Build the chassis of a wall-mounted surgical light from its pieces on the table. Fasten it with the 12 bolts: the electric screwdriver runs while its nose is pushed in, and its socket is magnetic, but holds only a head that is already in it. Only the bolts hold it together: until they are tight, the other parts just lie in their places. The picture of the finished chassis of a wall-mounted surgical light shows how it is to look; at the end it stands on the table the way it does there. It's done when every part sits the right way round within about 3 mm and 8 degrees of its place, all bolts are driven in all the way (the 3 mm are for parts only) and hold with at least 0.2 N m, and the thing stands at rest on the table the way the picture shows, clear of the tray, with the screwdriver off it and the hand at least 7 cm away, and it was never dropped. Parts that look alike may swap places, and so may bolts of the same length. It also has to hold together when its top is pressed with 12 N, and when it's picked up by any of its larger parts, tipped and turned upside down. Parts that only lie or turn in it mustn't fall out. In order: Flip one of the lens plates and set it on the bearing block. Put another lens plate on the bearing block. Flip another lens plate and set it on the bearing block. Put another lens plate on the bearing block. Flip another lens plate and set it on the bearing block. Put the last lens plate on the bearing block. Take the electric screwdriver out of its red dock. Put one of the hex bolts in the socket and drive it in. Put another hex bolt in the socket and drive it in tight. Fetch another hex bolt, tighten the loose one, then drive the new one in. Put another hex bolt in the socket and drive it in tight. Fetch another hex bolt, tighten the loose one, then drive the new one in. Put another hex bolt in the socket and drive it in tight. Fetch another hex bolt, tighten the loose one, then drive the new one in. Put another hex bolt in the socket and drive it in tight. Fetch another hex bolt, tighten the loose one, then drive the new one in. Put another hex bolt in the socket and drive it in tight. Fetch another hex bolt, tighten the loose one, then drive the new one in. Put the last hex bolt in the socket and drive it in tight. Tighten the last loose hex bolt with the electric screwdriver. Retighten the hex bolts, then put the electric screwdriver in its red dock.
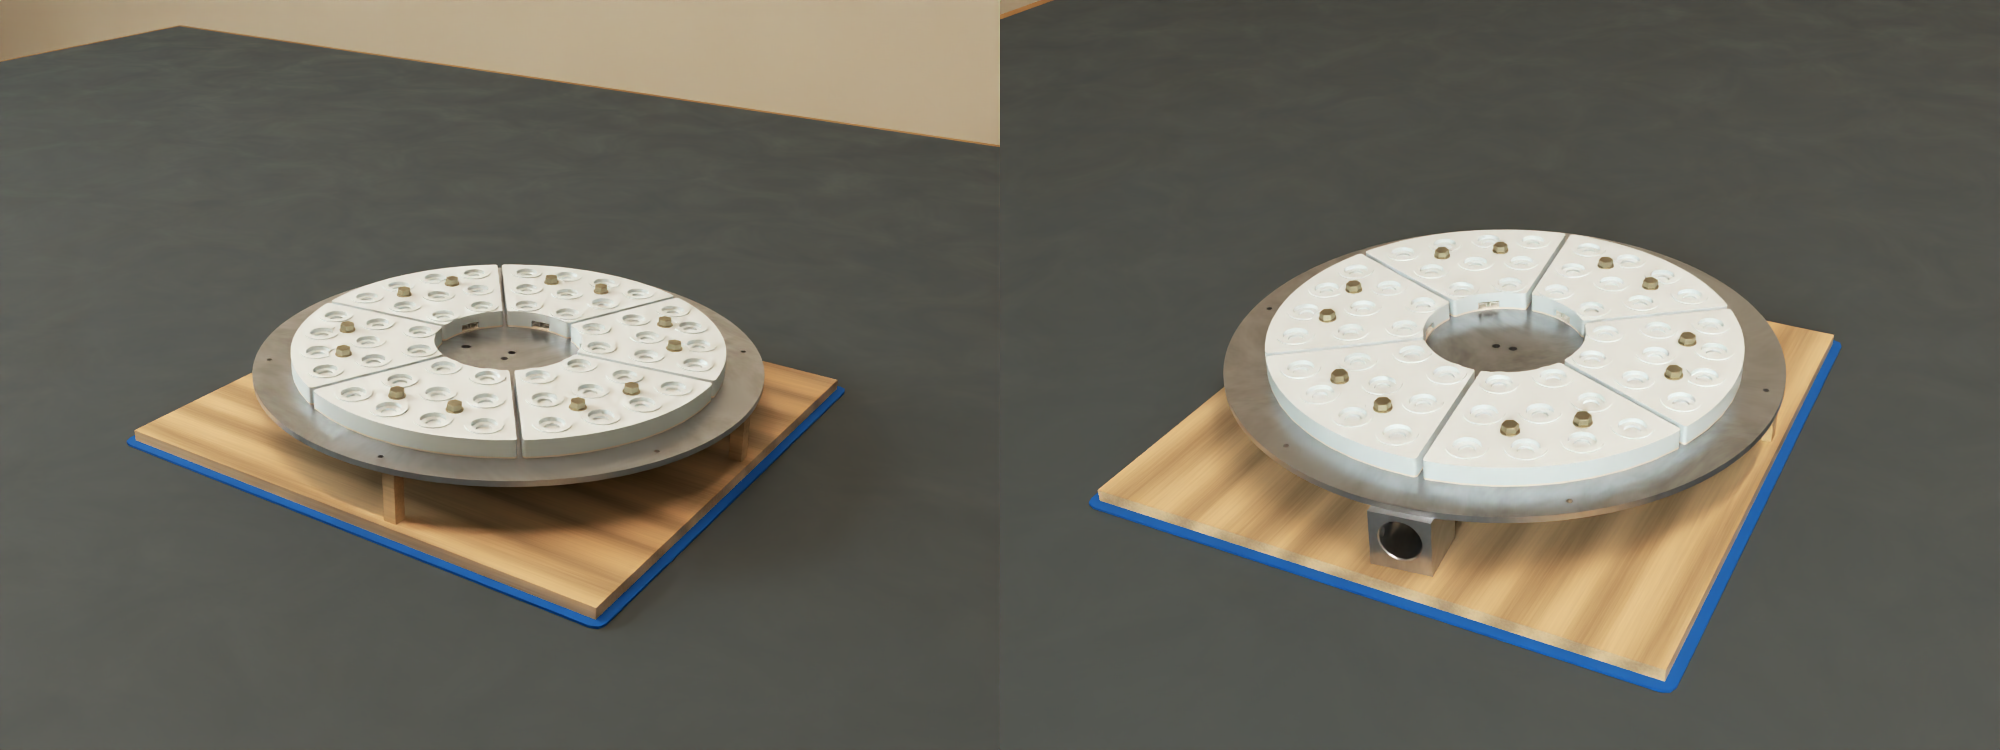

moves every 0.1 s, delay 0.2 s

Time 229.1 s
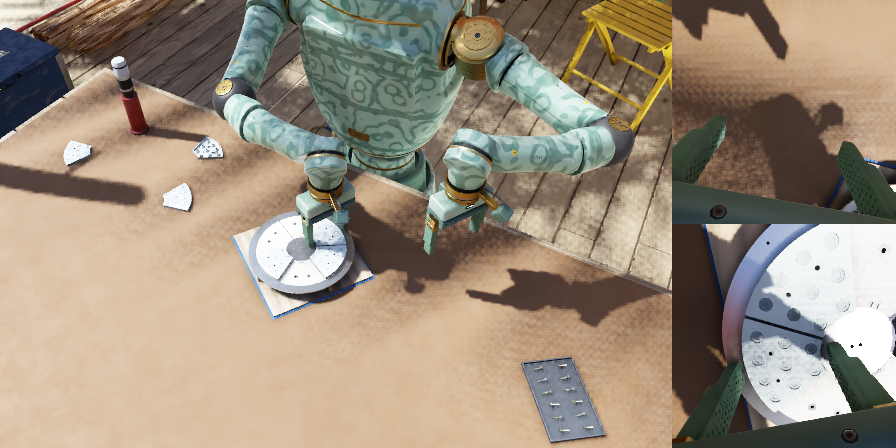C549 R495736450499600501416499446073e447689504 L555717429499600501412499452096e622675453

R500489501
R500483501
R499481501
R500484501e500493498
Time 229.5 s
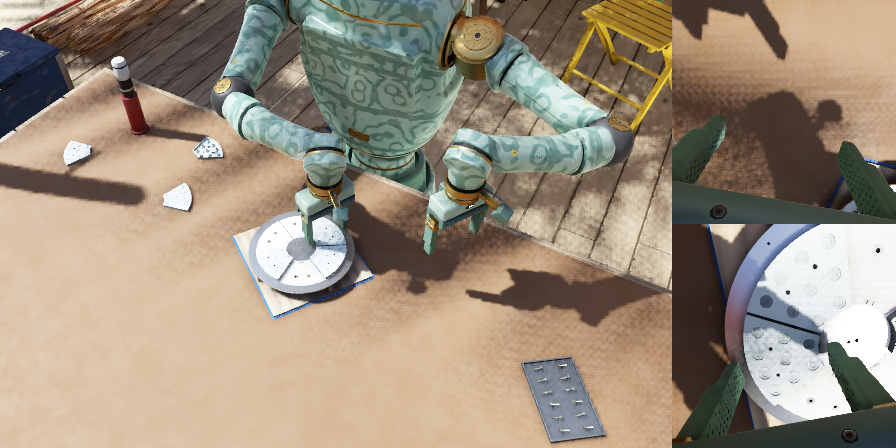C549 R495733450499600501416500446073e446687503 L555717429499600501412499452096e622675453

R500491500
hold
hold
hold
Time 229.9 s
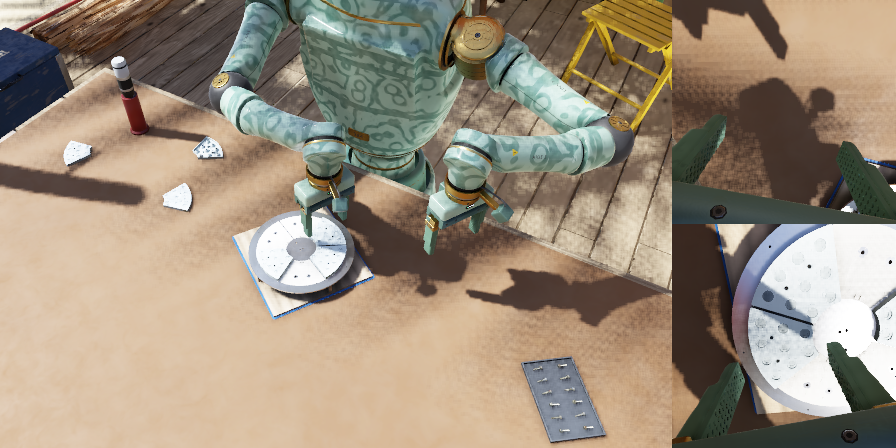C549 R494728450499600501416500446073e446684503 L555717429499600501412499452096e622675453

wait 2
B500496500
B500484500
B500470500
B500457500
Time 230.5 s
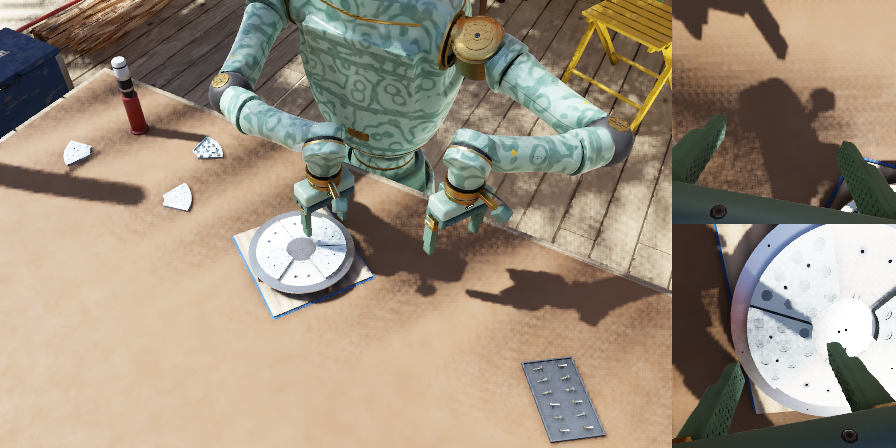C549 R494728450499600501416500446073e445684503 L555717429498600501412499452096e622675453

B500446500
B500441500
B500440499
B500445499
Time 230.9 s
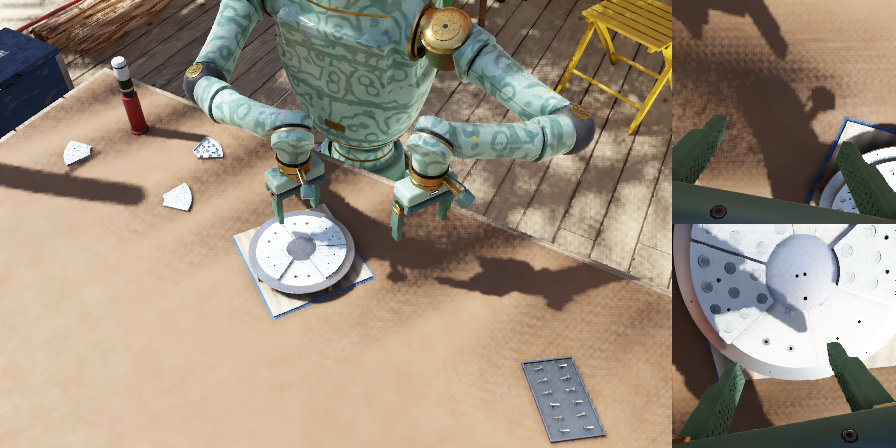C549 R477728460499600501416500446073e431684511 L538717439499600501412499452096e607675461

B501453500
B501465500
B500479500
hold
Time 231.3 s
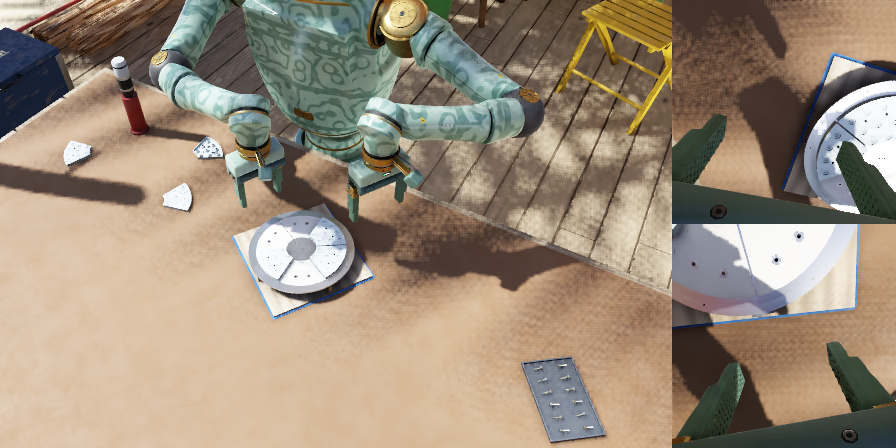C549 R458728472500600500416500446073e411684523 L519717451499600501412499453096e588675473

hold
hold
hold
hold
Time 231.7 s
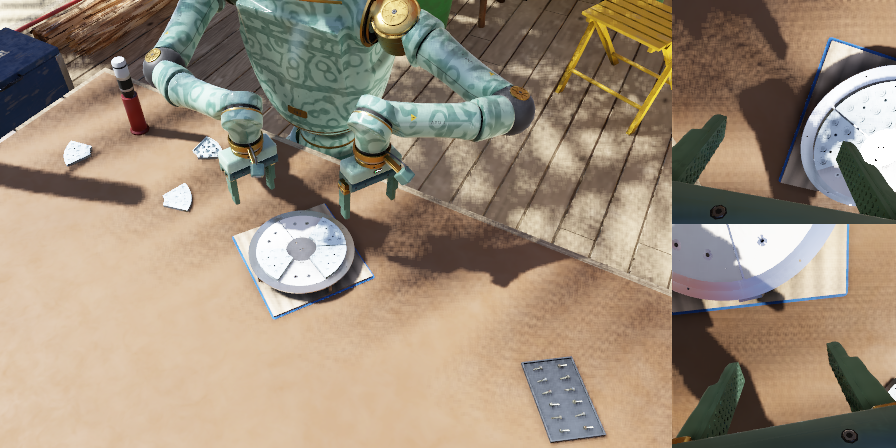C549 R456728473499600501416500446073e407684526 L517717452499600501412499453096e583675476

hold
hold
hold
hold
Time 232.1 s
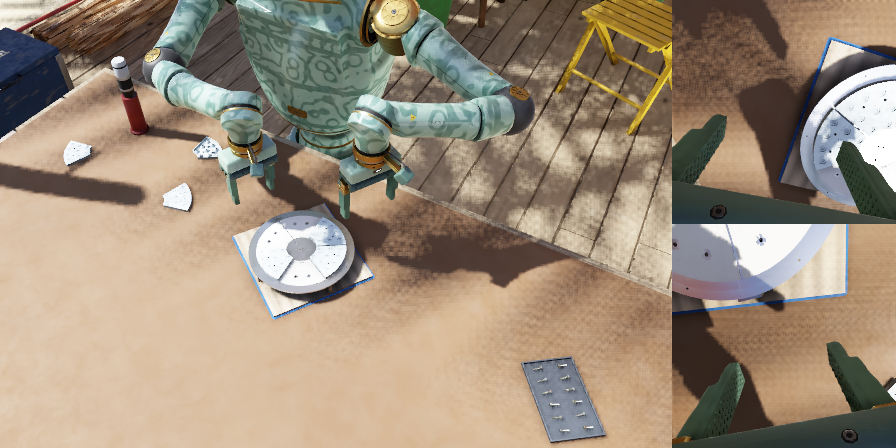C549 R455728473499600501416500446073e407684526 L516717452499600501412499453096e583675476

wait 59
R499498501500500500509
R495495503
R489489505500501500500
R480481509500503500500
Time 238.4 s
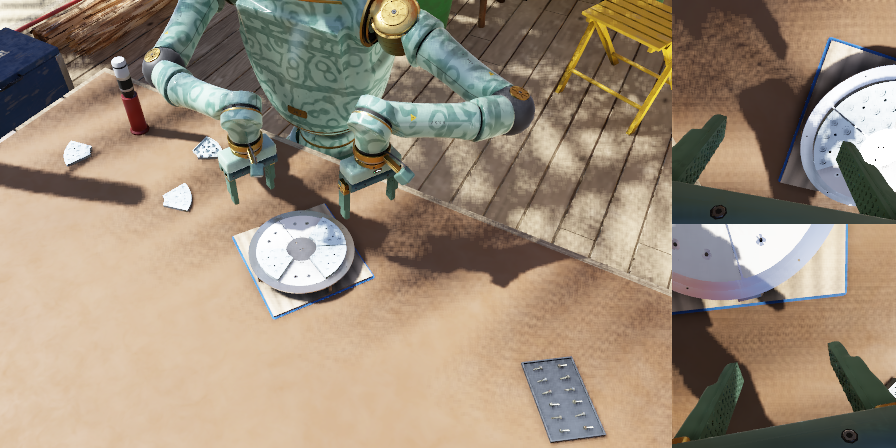C549 R455727473499600501416500446082e407684526 L516717452499600501412499453096e583675476

R472475513500504500500
R464473517500504500500
R459473519500504500500
R456474520501504500500e461483521
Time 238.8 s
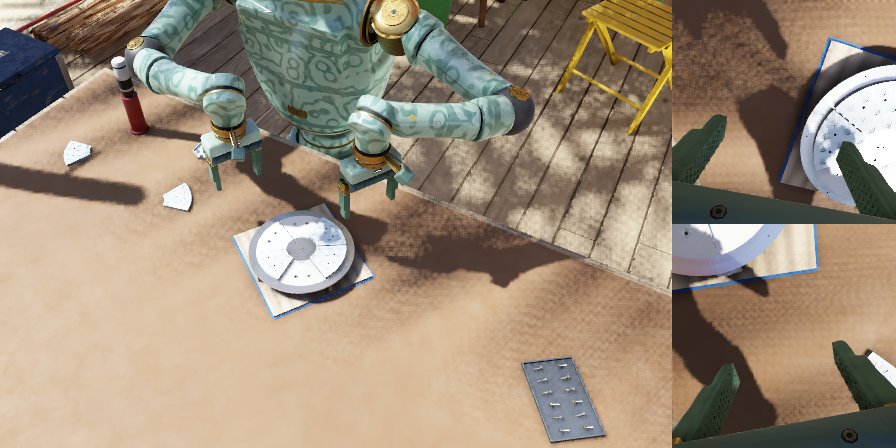C549 R446719478499600500414500450082e398679528 L516717452499600501412499453096e583675476

R454477521501505500500
R453481521501505500500
R452484521501504500500
R451486521501504500500e468492532
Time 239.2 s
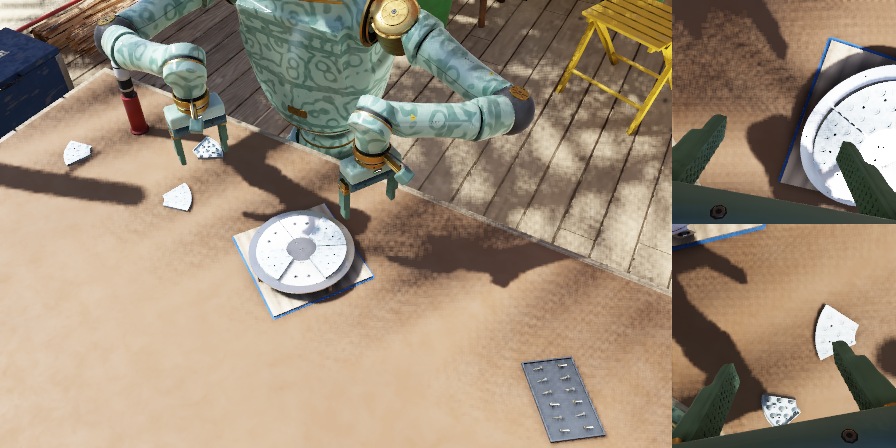C549 R428709486500600500411499455082e382672537 L516717452499600501412499453096e583675476

R451488522501505500500
R451490523500505500500
R450492523500505500500
R449493522501505501500e478499536
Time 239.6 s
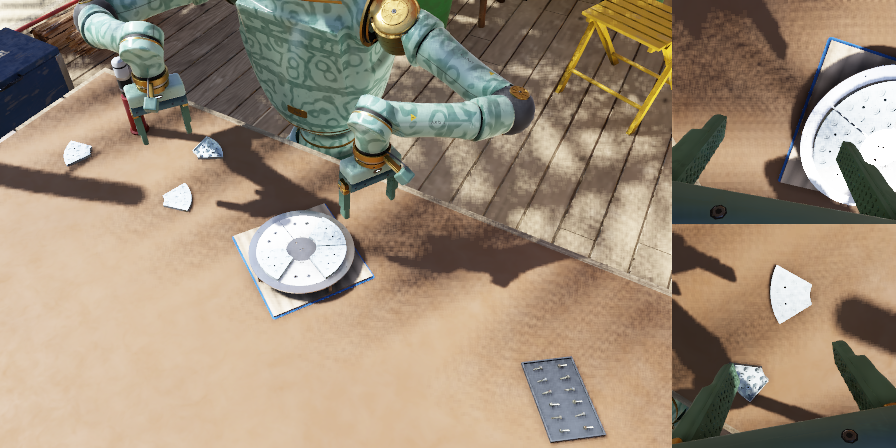C549 R408704495500600500408500461082e368668551 L516717452499600501412499453096e583675476

R449494521501504501500
R450496521501504500500
R450497522500505500500
R451501522500505500500
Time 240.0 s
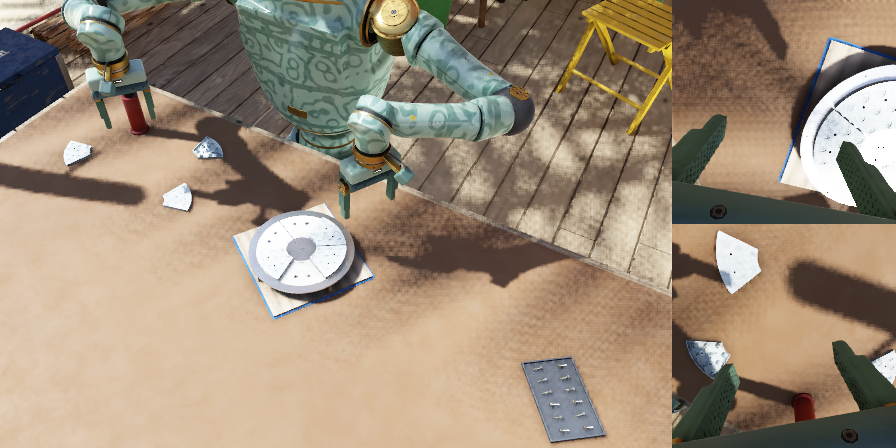C549 R387701505500600500406500467082e359667566 L516717452499600501412499453096e583675476

R452505522500504501500
R454510521500504501500e494512528
R455516520500505500500
R459525519500505500500
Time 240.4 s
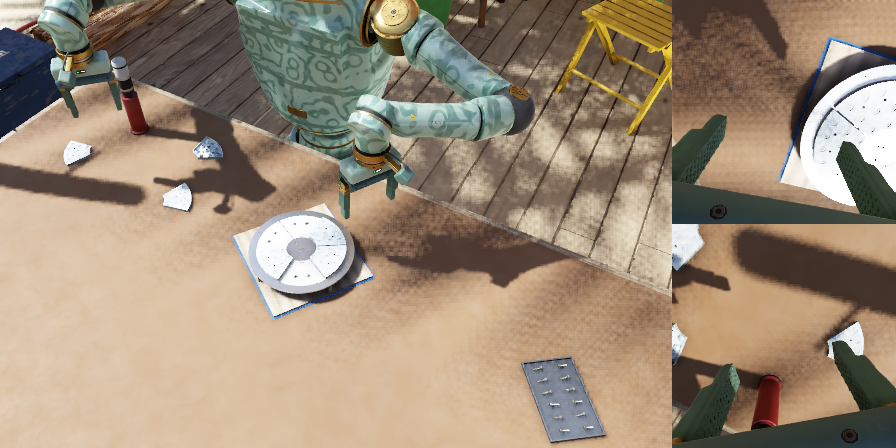C549 R367703514500600500404500473082e354668581 L516717452499600501412499453096e583675476

R463531518500504501500
R469537515500504501500
R474540512500504501500
R479540509500504500500
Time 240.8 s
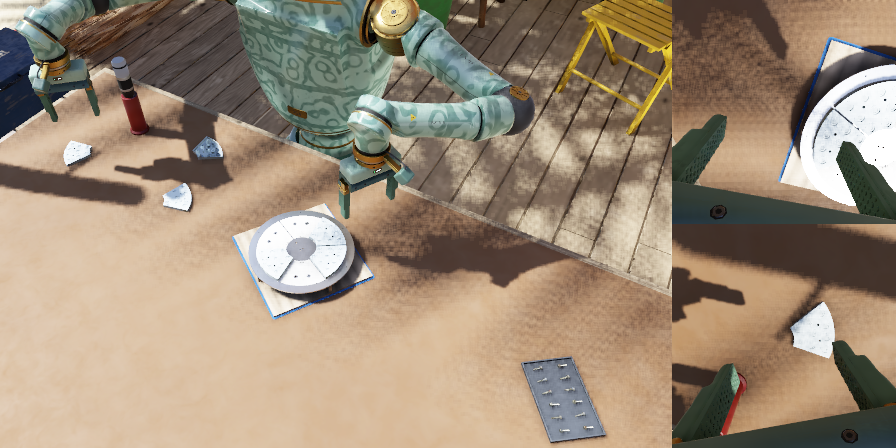C549 R350714522500600500402500479082e353675592 L516717452499600501412499453096e583675476

R485535507500503500500
R491525505500502501500
R495515502500502501500
R498506501
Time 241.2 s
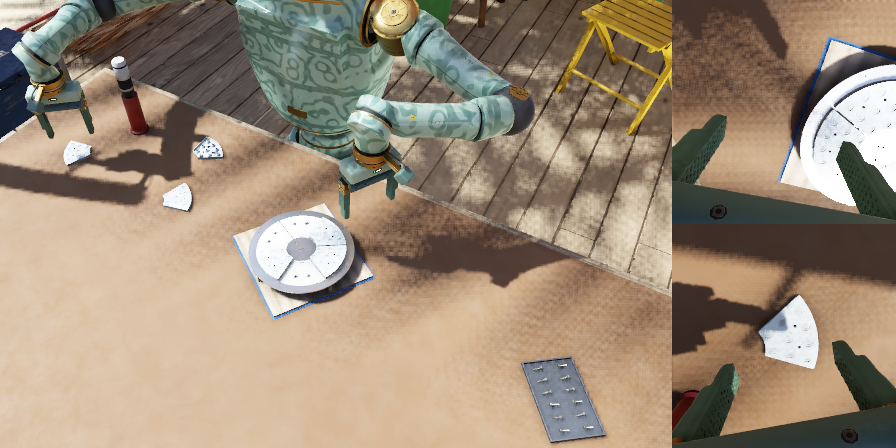C549 R342730526500600500401500484082e354683596 L516717452499600501412499453096e583675476

hold
hold
hold
hold
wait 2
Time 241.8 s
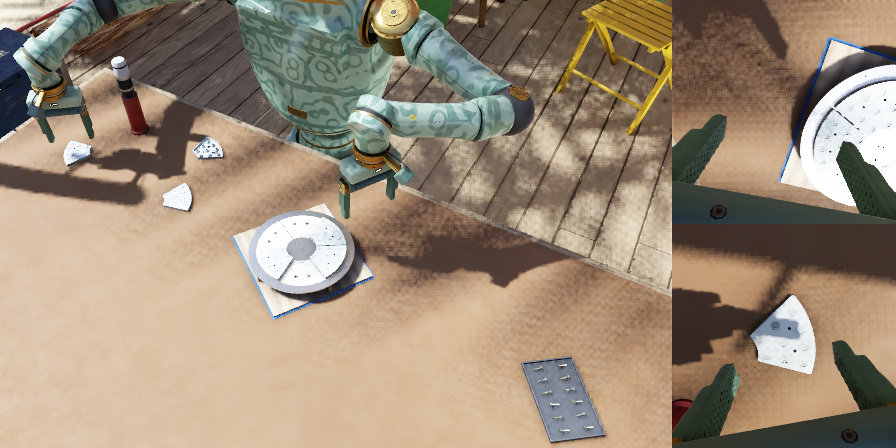C549 R341732526500600500401500485082e355684597 L516717452499600501412499453096e583675476

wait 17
R500502500
R500505500
R500511500499499500500
R500517500
R500520500
R500518500
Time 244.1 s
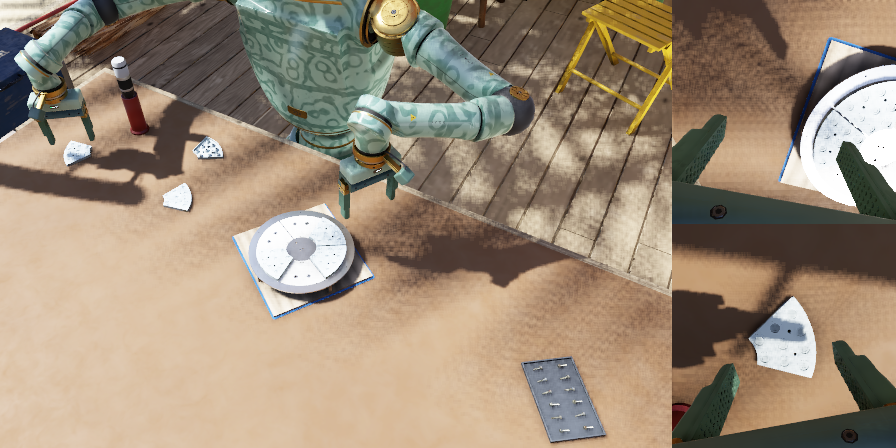C549 R341735526500600500401500485082e355685597 L516717452499600501412499453096e583675476

R500514500
R500509500500499500500
R500504500
hold
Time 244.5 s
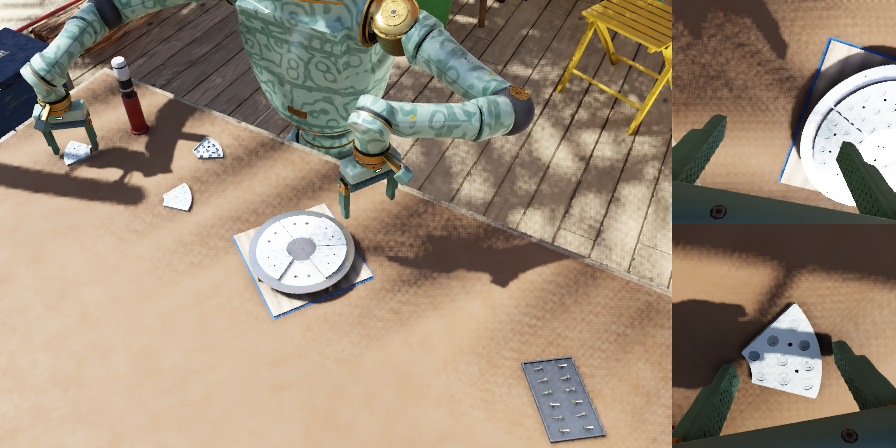C549 R341742526500600500401500484082e356689597 L516717452499600501412499453096e583675476

hold
R500500501500500500476
hold
hold
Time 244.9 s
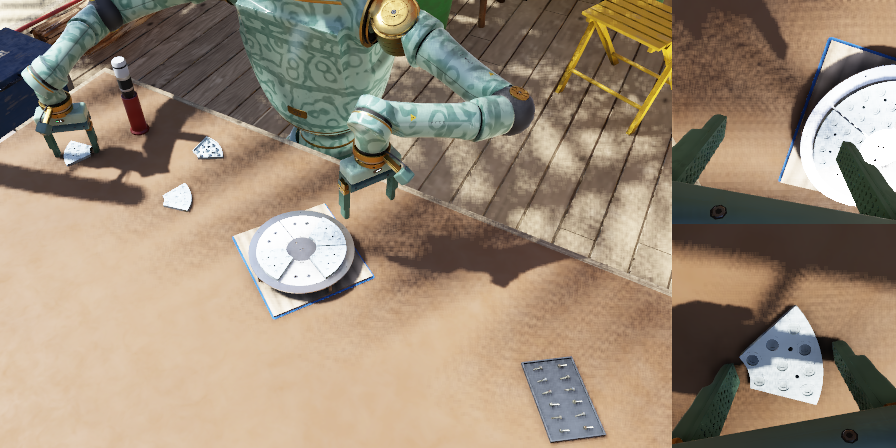C549 R341743526500600500401500484082e356689597 L516717452499600501412499453096e583675476

R501499500
hold
hold
hold
hold
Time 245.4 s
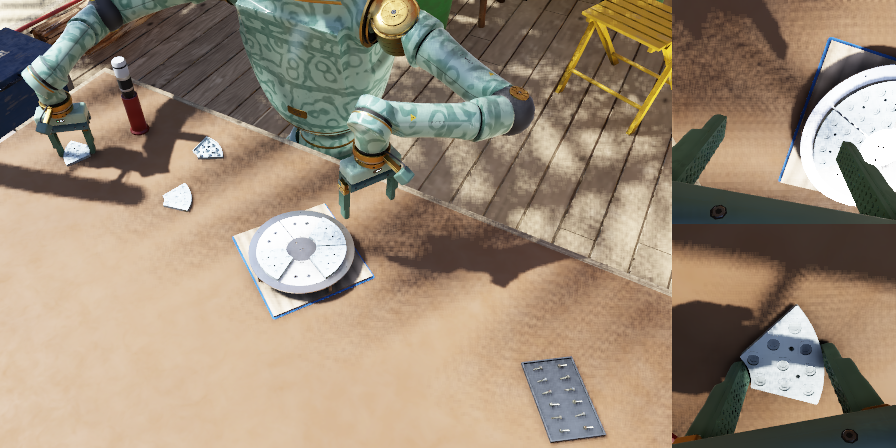C549 R341743526500600500401500484064e356689597 L516717452499600501412499453096e583675476

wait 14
R500495501
R500489501
R500480500
R500472500
R500464500
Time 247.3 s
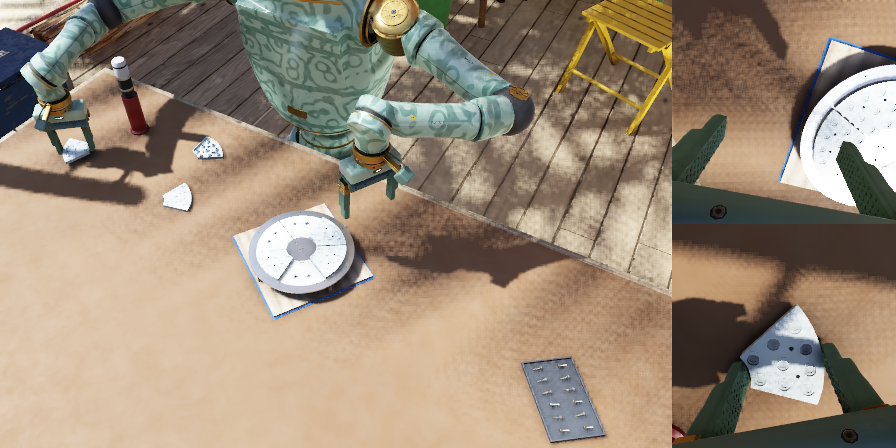C549 R341741526500600500401500484064e356688597 L516717452499600501412499453096e583675476

R500459501
R500458501
R500461500
R500470500
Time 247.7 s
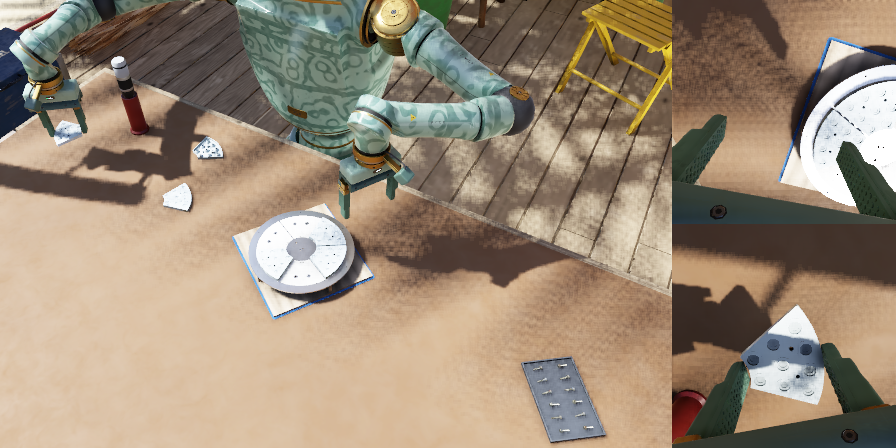C549 R341725526500600499401500484064e354682597 L516717452499600501412499453096e583675476

R500481501
R500490501
hold
hold
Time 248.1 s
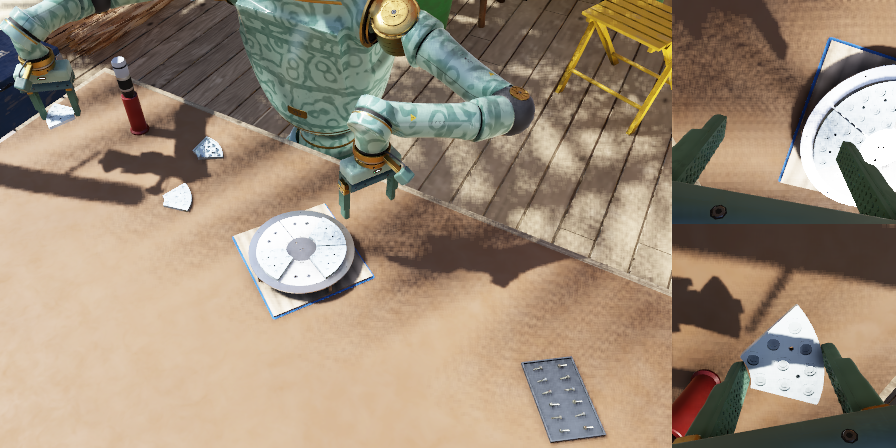C549 R341714526500600500401500484064e353676596 L516717452499600501412499453096e583675476

R501500500
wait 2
B501503500
B502515500
B504531500
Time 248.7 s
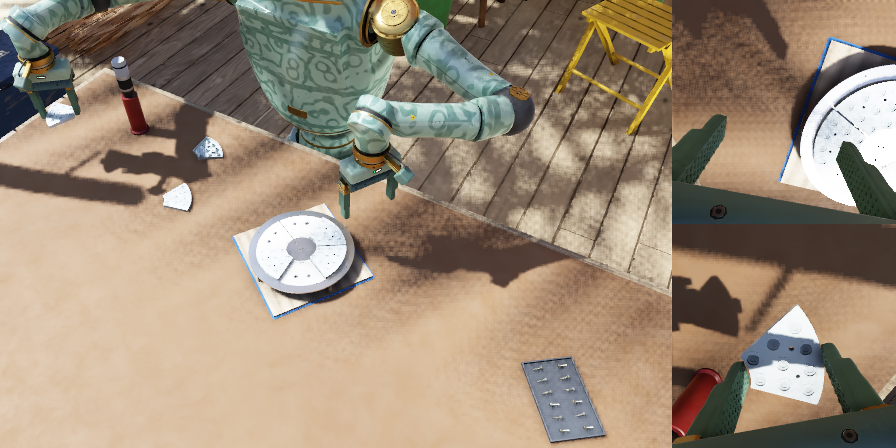C549 R341714526500600500401500484064e353676596 L516717452499600501412499453096e583675476

B506542500
B507544500
B506537500
B504521500
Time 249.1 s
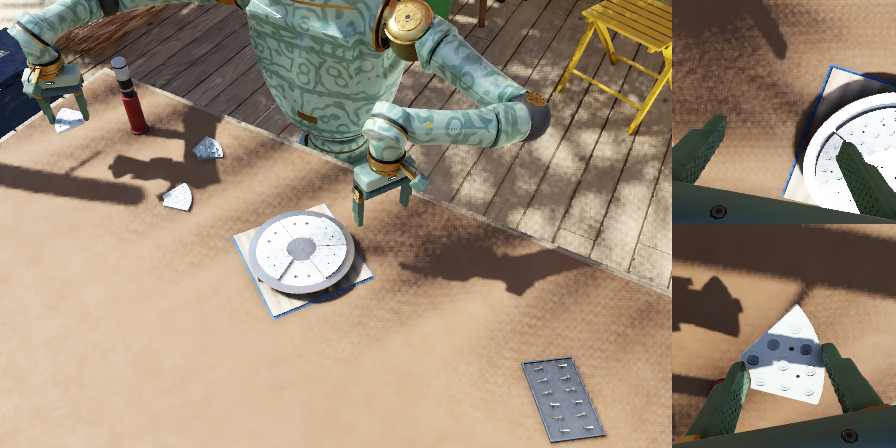C549 R350714519500600500401500484064e361676589 L525717445499600501412499453096e592675469

hold
hold
hold
hold
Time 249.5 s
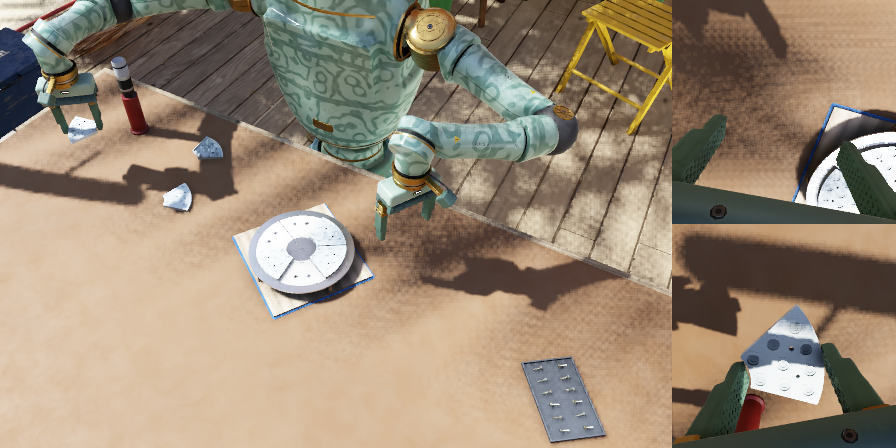C549 R357714512500600500401500484064e369676582 L533717438498600501412499453096e599675462

hold
hold
hold
hold
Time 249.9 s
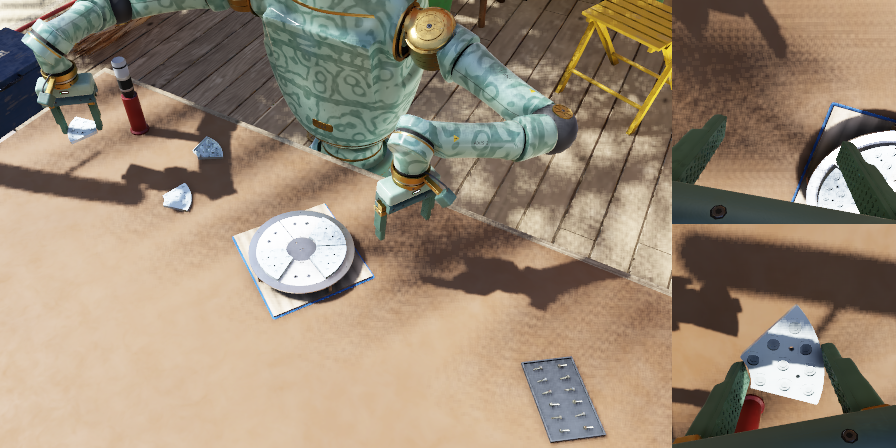C549 R357714512500600500401500484064e369676582 L533717438499600501412499453096e599675462

hold
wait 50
R503495499500501500500
R507491497
R515485493500503500500
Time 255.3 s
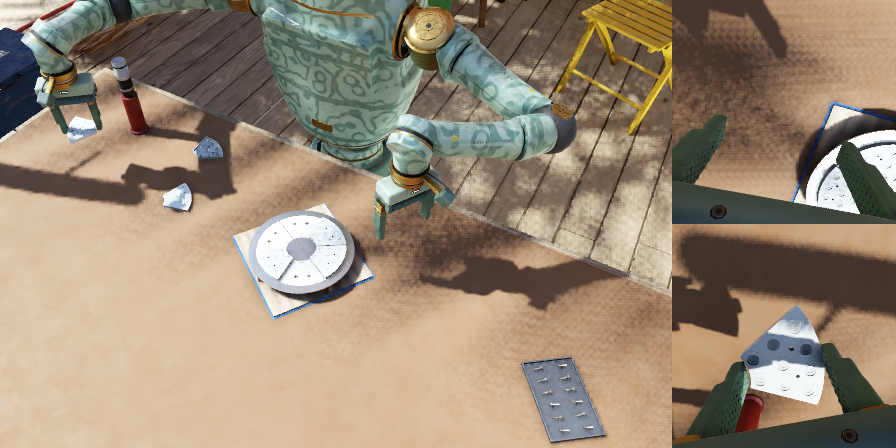C549 R357714512500600500401500484064e369676582 L533717438499600501412499453096e599675462

R522480488500504500500
R530478484500506500500
R536480480500506500500
R540485478500507500500
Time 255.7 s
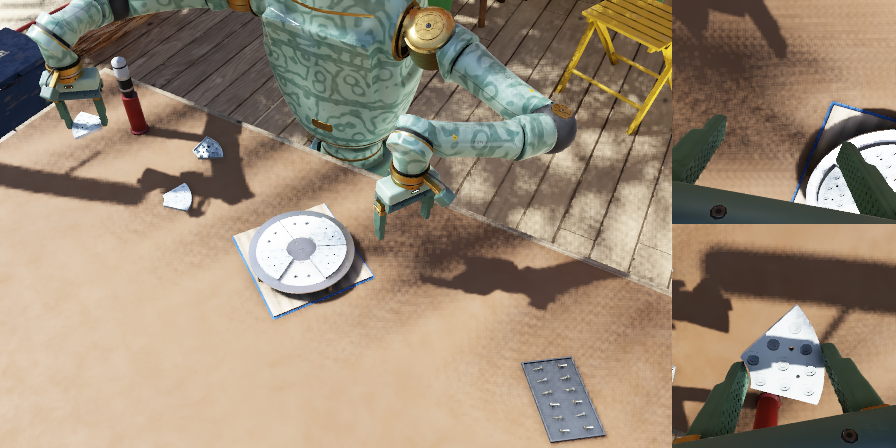C549 R364707508500600500401500489064e369673579 L533717439499600501412499453096e599675462

R543490476500507499500
R544496476500507499500
R545500476500507499500
R546503476500507500500e510500468
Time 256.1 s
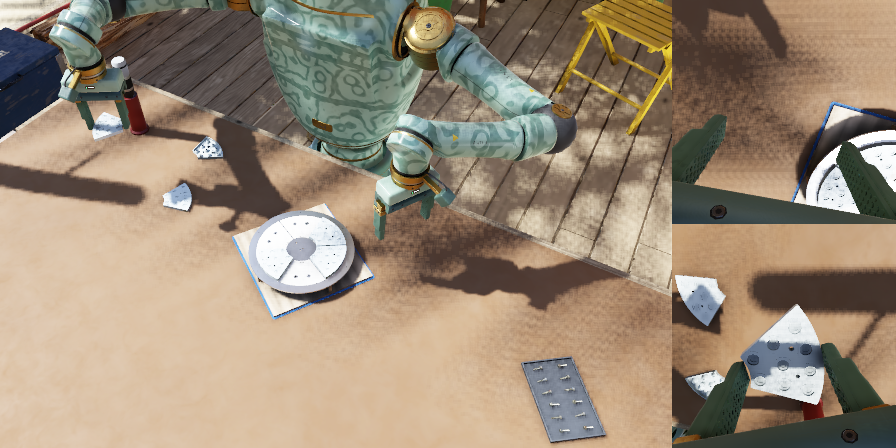C549 R381702498500600500400500499064e370667569 L533717438499600501412499453096e599675462

R546505476499507500500
R546506475499507500500
R545505475499507499500
R546505475500507499500
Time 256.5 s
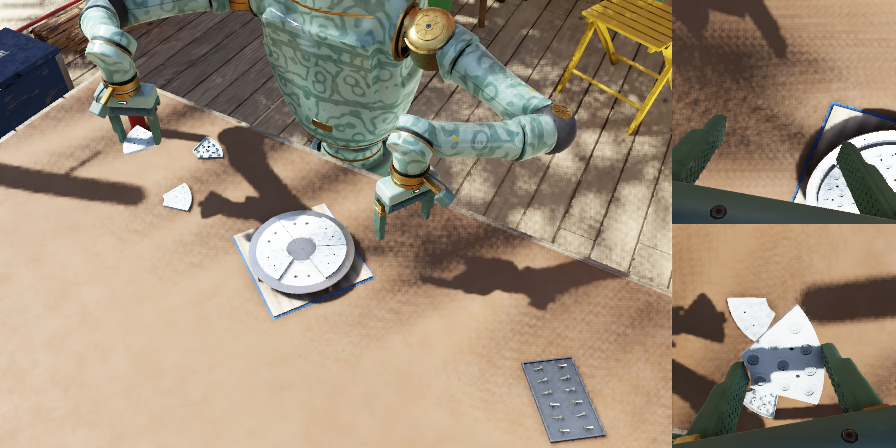C549 R400704487500600500400500510064e374666555 L533717438499600501412499453096e599676462

R546507475500506500500e523502465
R545508475499506500500
R545509475499507500500
R544509476499507500500
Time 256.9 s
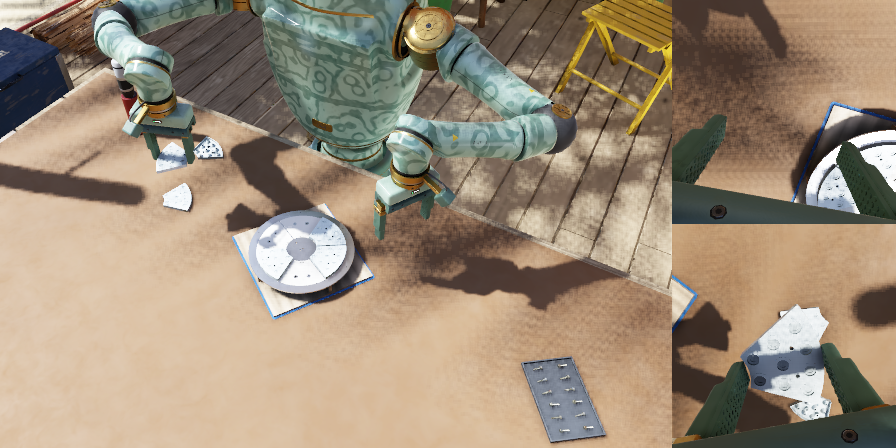C549 R419706476500600501402500519064e382665540 L533717438499600501412499453096e599675462

R545509475499507500500
R544511475499507499500e534507471
R544513476499507499500
R544515476499507500500
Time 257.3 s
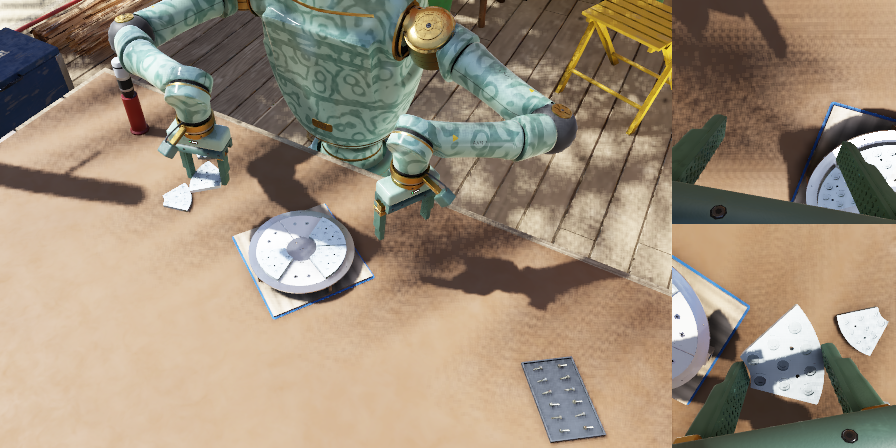C549 R437711465500600501404499529064e394665526 L533717438499600501412499453096e599675462

R543516476499507500500
R541518477499507500500
R538520479499507500500
R532522483499505499500
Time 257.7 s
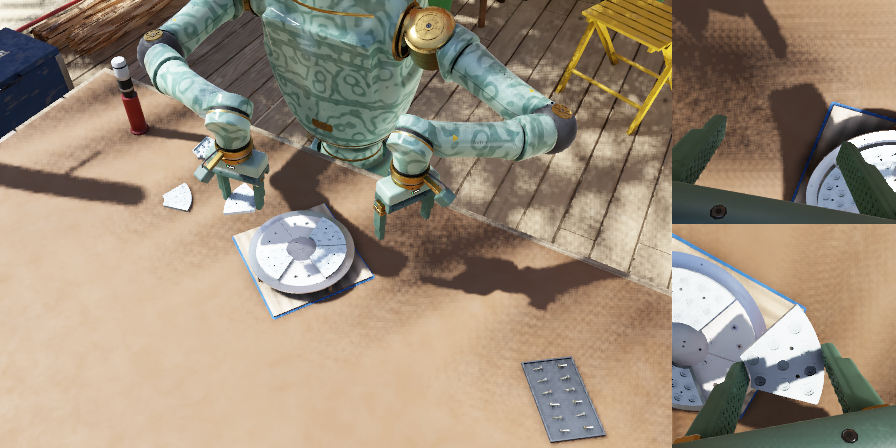C549 R455717455500600501408499539064e411668515 L533717438499600501412499453096e599675462

R524524487499504499500
R513523493
R505519497499501500500
R501514499
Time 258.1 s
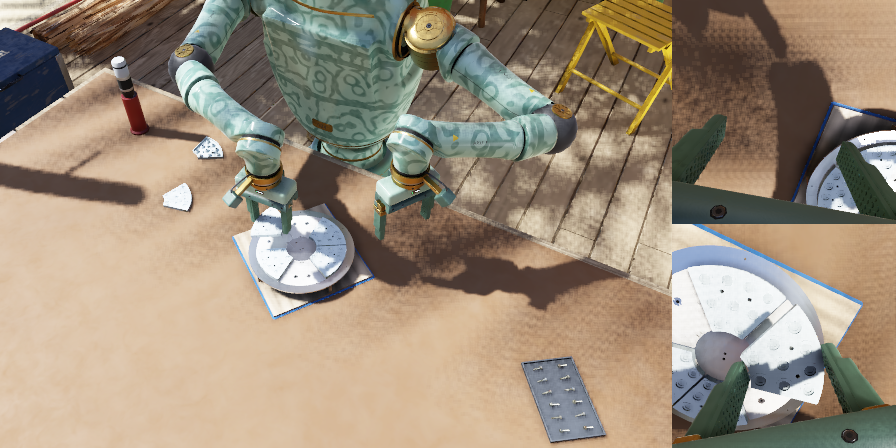C549 R467727448500600501411500546064e426672509 L533717438499600501412499453096e599675462

R500508500
R500504500
hold
hold
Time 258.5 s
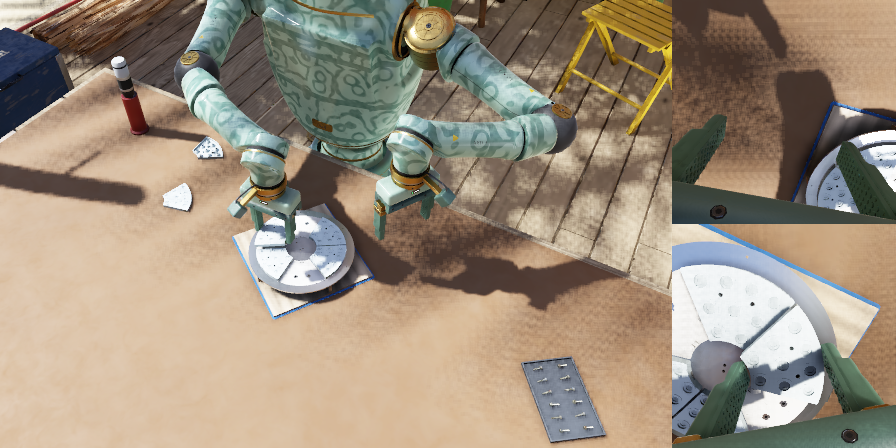C549 R468732447500600500411500546064e429676509 L533717438499600501412499453096e599675462

hold
hold
hold
hold
hold
hold
hold
hold
hold
hold
hold
hold
hold
hold
hold
R500499501
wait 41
R500500501
R501501502
R501502503500500501500
R501504503500499501500
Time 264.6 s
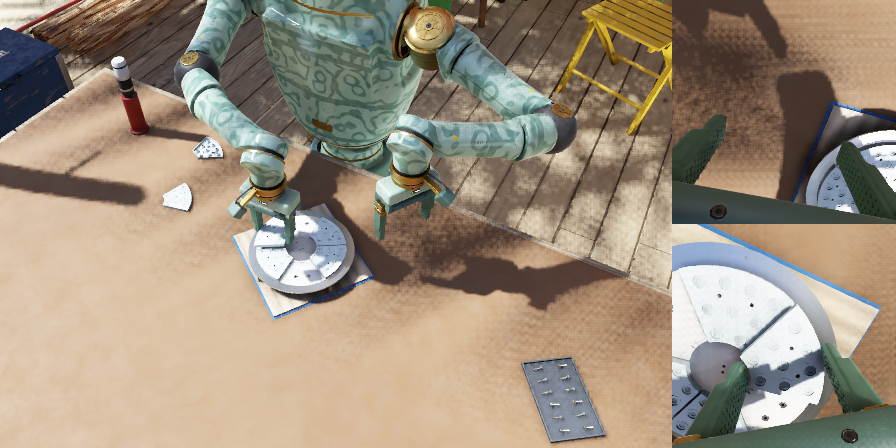C549 R468732447500600500411500546064e428676509 L533717438499600501412499453096e599675462

R501505502
R500505501
R500504501
R500503501
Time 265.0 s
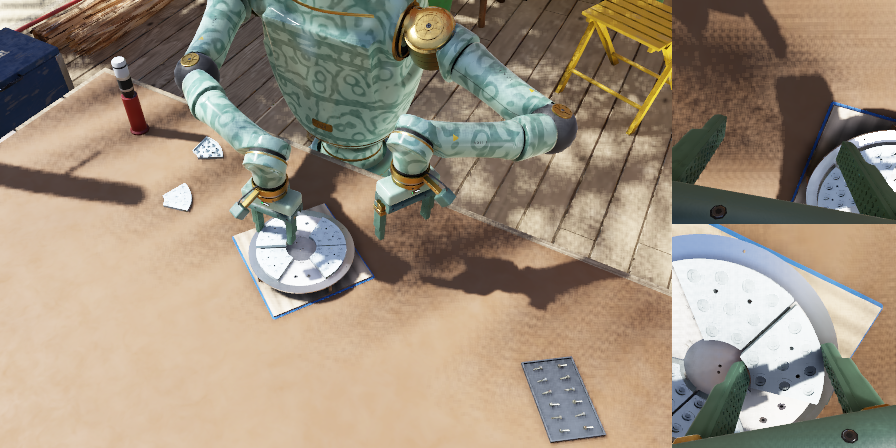C549 R468734448499600500411499545064e428677509 L533717438499600501412499453096e599675462

R500502501
hold
hold
hold
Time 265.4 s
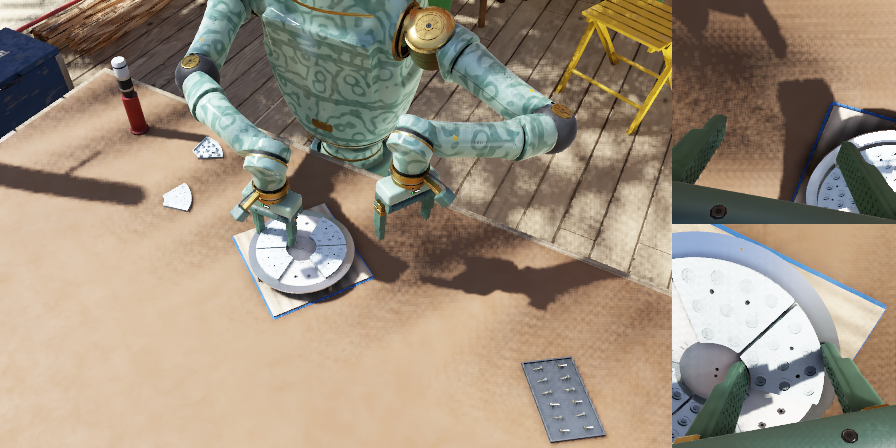C549 R468735448500600500411499545064e428678509 L533717438499600501412499453096e599675462

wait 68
R500500500500500500514
R500500500500500500509
hold
R500499501
R500498501
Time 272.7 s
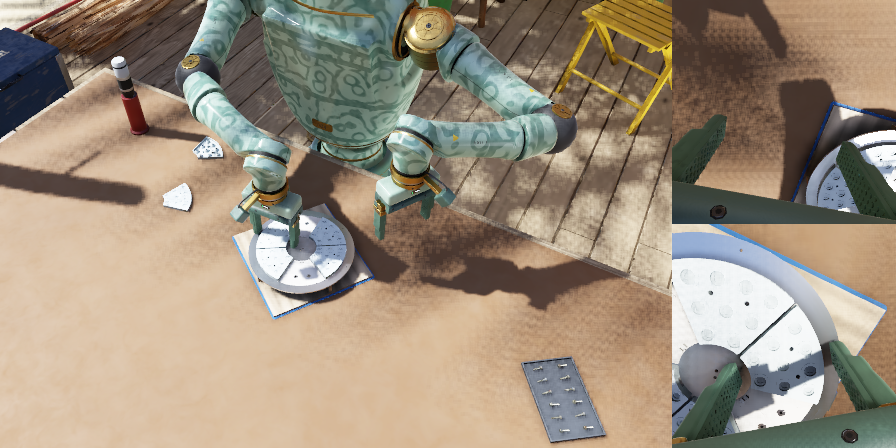C549 R468736448500600500411499545073e429678509 L533717438499600501412499453096e599675462

R500495501
R500491501
R497486506500502500500
R493484512500505500500
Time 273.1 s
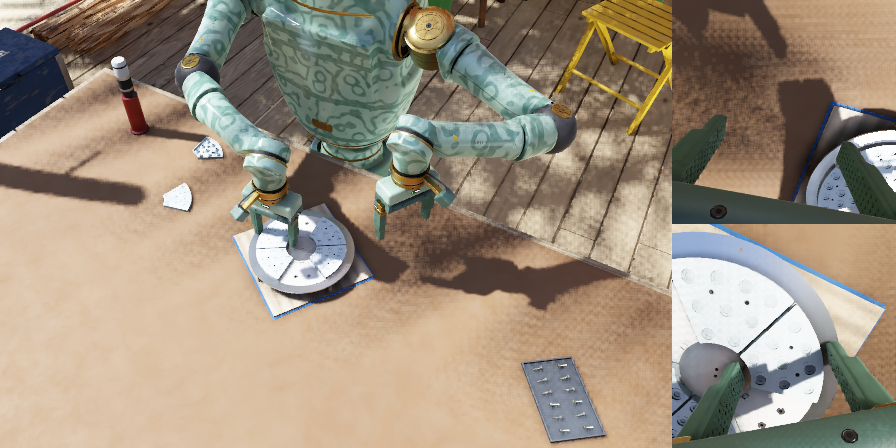C549 R468735448500600500411499545073e428678509 L533717438499600501412499453096e599675462

R486486522499509500500
R480490531500512500523e459496514
R474495540500515500500
R472500545501517500500
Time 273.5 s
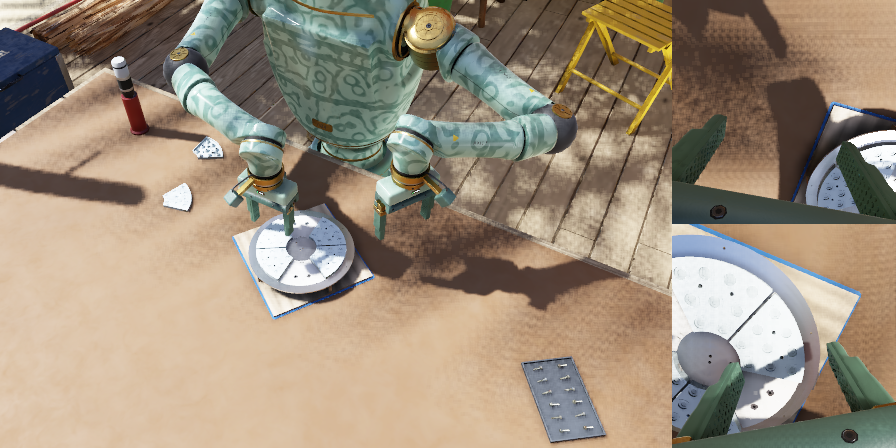C549 R465729453499600499414500552073e421674511 L533717438499600501412499453096e599675462

R471502548501518500500
R471503548501519499500
R471503548501519499500
R471503548501518500500e463497534
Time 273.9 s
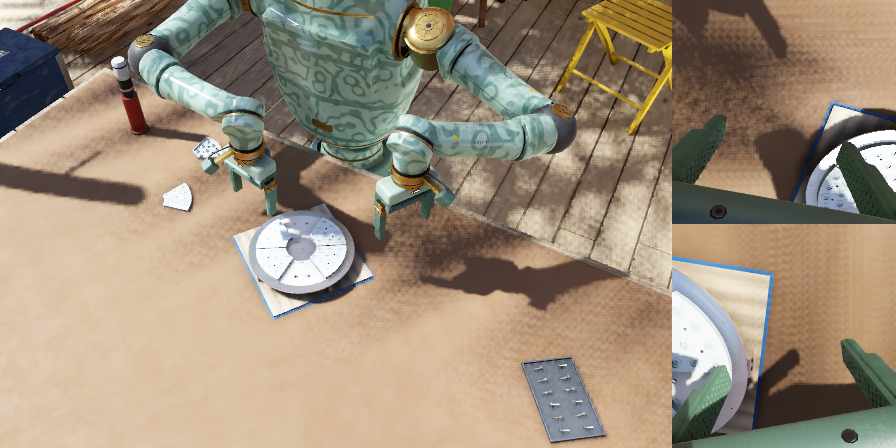C549 R455729471499600499429500570096e401672521 L533717438499600501412499453096e599675462

R471503548501518500500
R471503548502518500500
R470502548501519500500
R470503548501519500500
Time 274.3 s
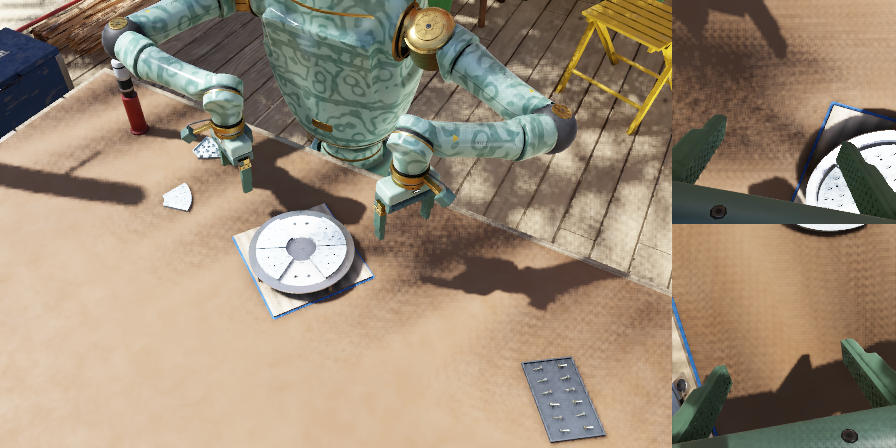C549 R443730491500600499449501586096e385671536 L533717438499600501412499453096e599676462

R471503547501518500500e475500551
R471503546501518500500
R473502543501517500500
R477502538501515500500
